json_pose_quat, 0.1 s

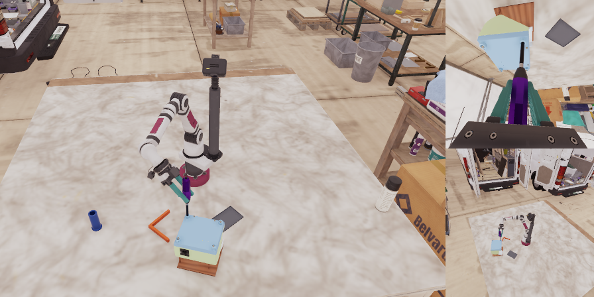R 365 269 325, -12 69 -71, -99 -17 1, 30. Camera 1042 869 1292, -65 -43 -63, -57 82 3
{"arm": {"position": [0.365, 0.269, 0.325], "rotation": [0.242, -0.708, 0.596, 0.292], "gripper": 0.030}}

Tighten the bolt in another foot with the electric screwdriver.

{"arm": {"rotation": [0.243, -0.707, 0.596, 0.294], "gripper": 0.000}}
